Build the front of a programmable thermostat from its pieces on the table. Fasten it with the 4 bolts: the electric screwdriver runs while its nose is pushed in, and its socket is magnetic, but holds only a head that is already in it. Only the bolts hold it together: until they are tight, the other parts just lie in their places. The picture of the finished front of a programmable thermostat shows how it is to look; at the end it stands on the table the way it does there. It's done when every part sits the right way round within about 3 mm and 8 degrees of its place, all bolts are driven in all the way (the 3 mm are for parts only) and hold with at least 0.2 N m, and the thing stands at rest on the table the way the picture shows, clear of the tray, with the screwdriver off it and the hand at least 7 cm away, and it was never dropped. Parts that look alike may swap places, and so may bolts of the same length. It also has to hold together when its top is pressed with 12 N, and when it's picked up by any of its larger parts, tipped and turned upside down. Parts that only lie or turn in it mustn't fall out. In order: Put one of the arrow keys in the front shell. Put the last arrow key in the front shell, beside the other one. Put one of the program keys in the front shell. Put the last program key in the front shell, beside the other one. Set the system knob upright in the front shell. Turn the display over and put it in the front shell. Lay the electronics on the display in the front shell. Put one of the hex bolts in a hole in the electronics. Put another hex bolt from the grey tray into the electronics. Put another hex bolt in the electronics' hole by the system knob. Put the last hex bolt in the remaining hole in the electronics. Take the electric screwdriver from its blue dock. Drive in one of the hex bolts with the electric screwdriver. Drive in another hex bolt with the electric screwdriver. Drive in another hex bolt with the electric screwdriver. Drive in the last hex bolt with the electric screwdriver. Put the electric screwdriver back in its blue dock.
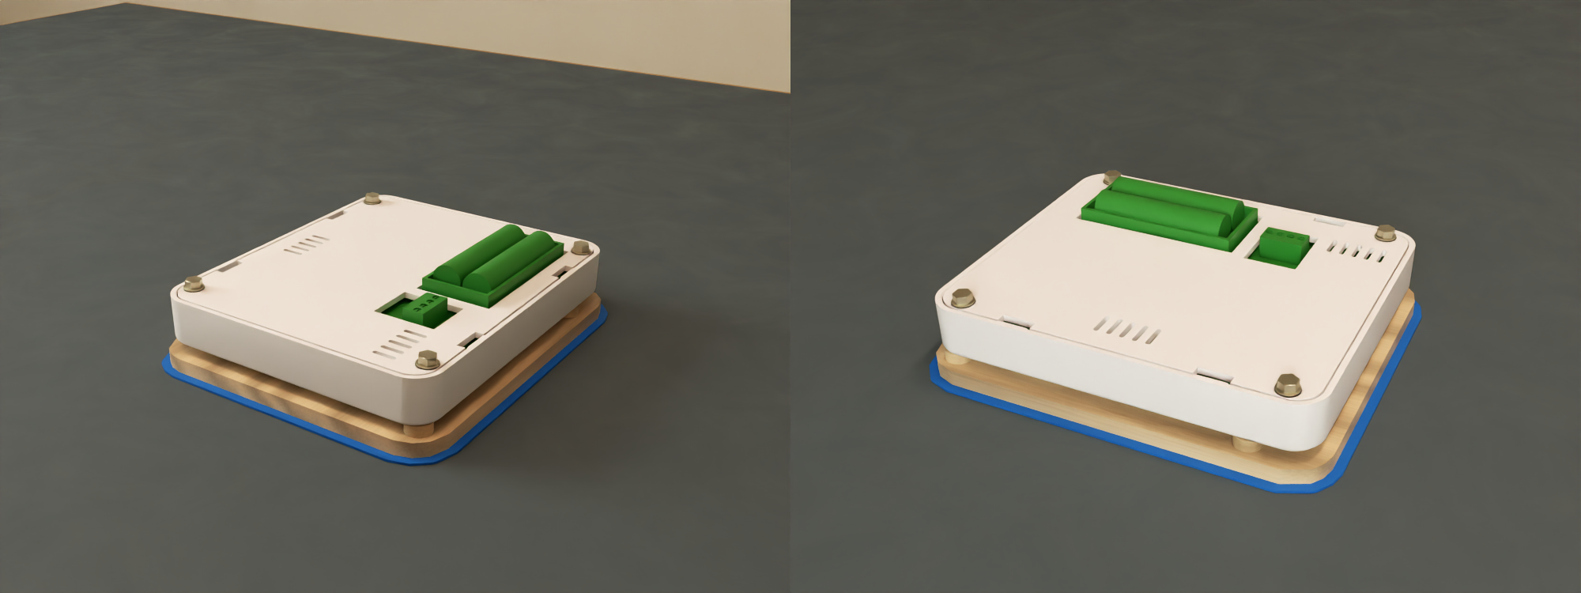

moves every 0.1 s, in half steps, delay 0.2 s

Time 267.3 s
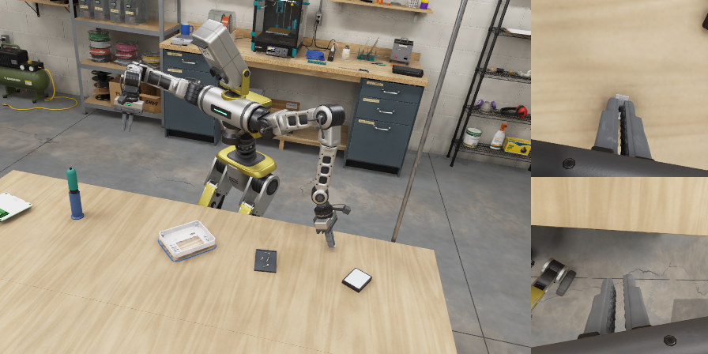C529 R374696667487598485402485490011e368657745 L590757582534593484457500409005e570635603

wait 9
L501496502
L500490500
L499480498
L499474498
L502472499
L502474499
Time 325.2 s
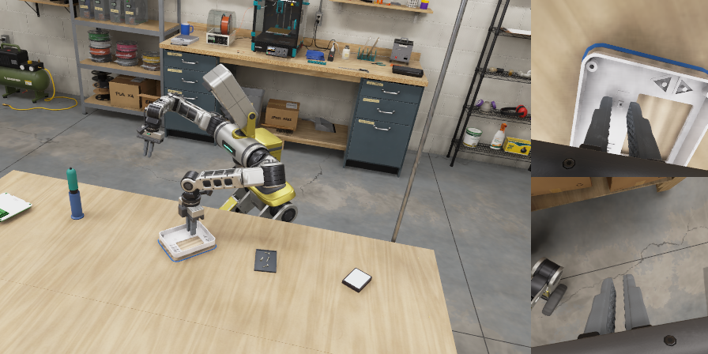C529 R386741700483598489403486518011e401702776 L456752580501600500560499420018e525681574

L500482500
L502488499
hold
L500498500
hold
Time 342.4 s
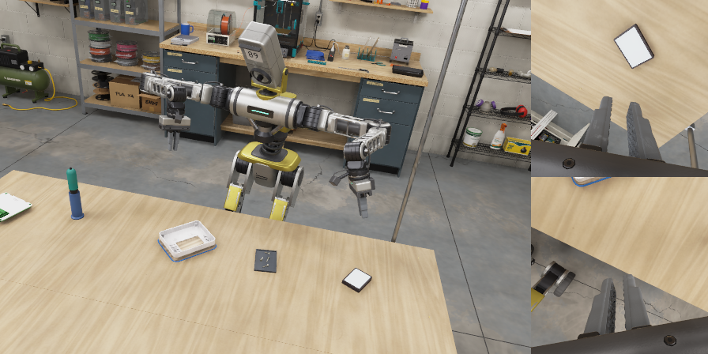C529 R432697623496598481418486445011e392654691 L610698548529593477491526596018e625656625

R487500516500504500500 L475498482500504500500 B524501542
R474500528500510500500 L455498469500510500500 B514500526
R465500536499514498500 L438498458500512500500
R462498539497514499500 L433498458500512500500
R468500532500510500500 L445498464499510498500
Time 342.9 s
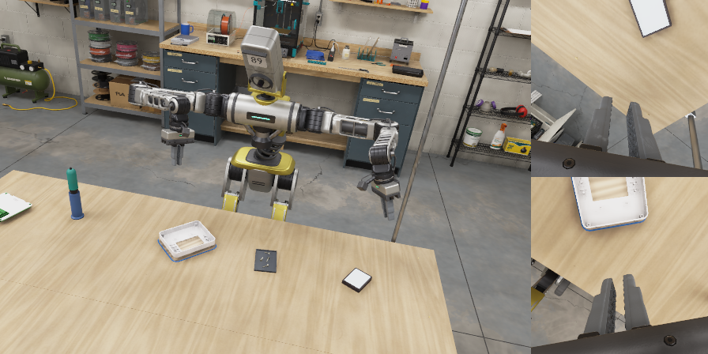C529 R436697606498598481422486439011e390656669 L620698545530593480483526595018e627654624

R482500518501506502500 L467500477499508498500
R494500507 L487502490
hold
L500500500
hold
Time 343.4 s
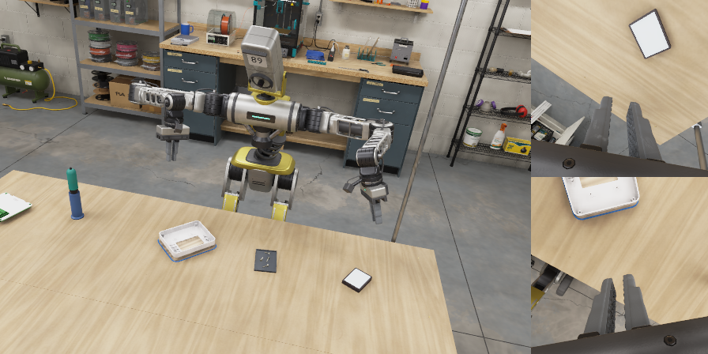C529 R431696611496598480419485443011e388657676 L612697540529593478489526596018e622653619

L500500500
R499500503 L497500499
R500500500 L500500500
hold
hold
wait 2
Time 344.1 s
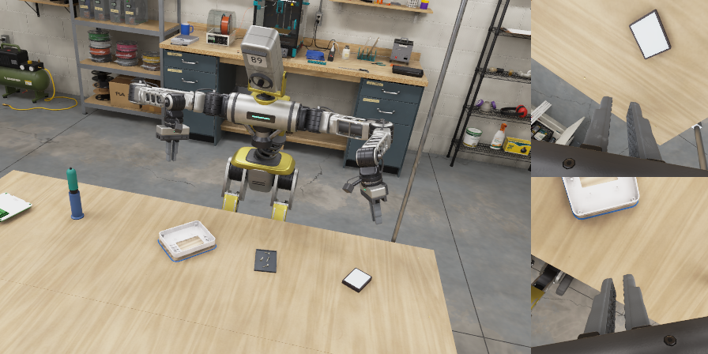C529 R432696611496598480419485443011e388657676 L612698540529593478489526596018e622653619

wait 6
L500502500500500500504
L500512500499496503500
L503526501500488506516
L503550503501478513500
L503572503501470519516
L504594505503462523500
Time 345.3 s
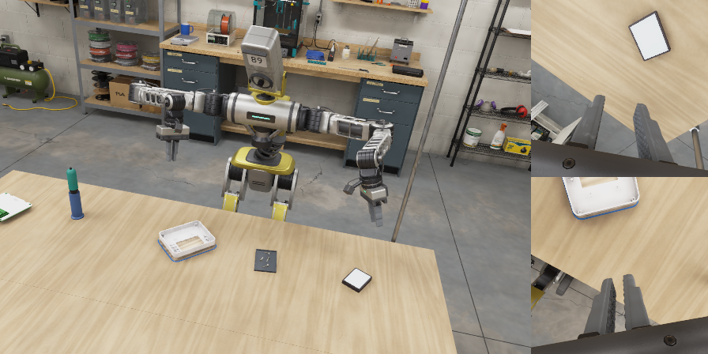C529 R432696611496598480419485443011e388657676 L612701540528594480483526595034e623655618

L504606505505456524517
L501612508506452526500e491536489
Re500500500 L500610511508450525512
L501602508506454521500e486540486
Re499492503 L500598506508460519505
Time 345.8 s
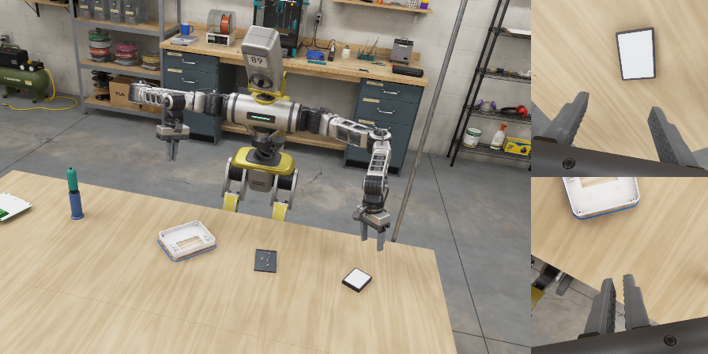C529 R432697611496598480419485443011e388659675 L613728541512599492443514581079e621664616

L500586506507472512500e481546486
Re498492501 L499560503504480509500
L502544506
L500522500
L499506498500500500500
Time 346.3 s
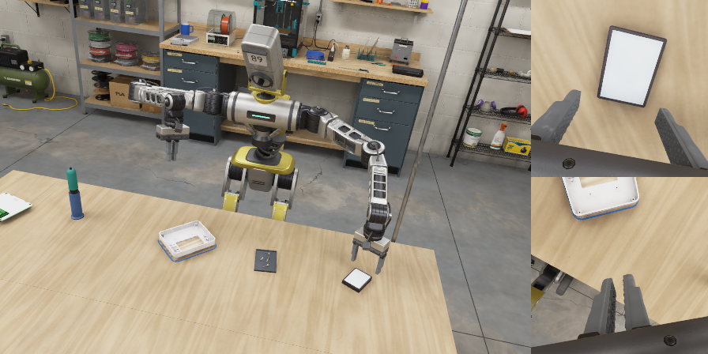C529 R432697611496598480419485443011e388658676 L613750543501600500421501562084e617674612

hold
hold
hold
hold
hold
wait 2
